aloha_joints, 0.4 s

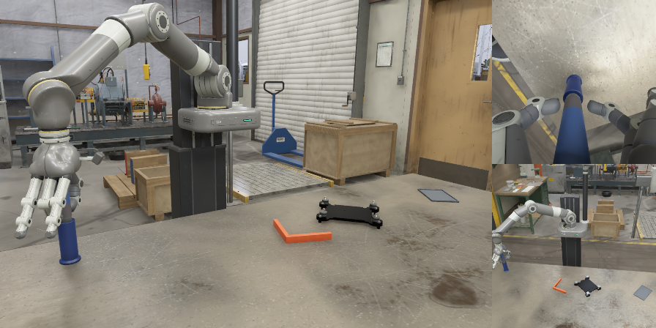R joints 58 59 1 66 -19 65 -44, 429 -584 118, -2 1 -100, 86 -51 -2, 44, tips 0 -35 158, 30 125 157, 0 33 160, -30 125 157. Torso joints 804. Base. Camera 1335 -644 426, -83 52 -22, 53 85 0
[1.014, 1.038, 0.019, 1.154, -0.340, 1.136, -0.763, 0.29, 0.000, -0.035, 0.158, 0.030, 0.125, 0.157, 0.000, 0.033, 0.160, -0.030, 0.125, 0.157, 0.804, 0.000, 0.000, 0.000]

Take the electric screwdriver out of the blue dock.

[1.014, 1.040, 0.019, 1.153, -0.340, 1.136, -0.762, 0.20, 0.000, -0.028, 0.158, 0.030, 0.125, 0.157, 0.000, 0.025, 0.160, -0.030, 0.125, 0.157, 0.804, 0.000, 0.000, 0.000]
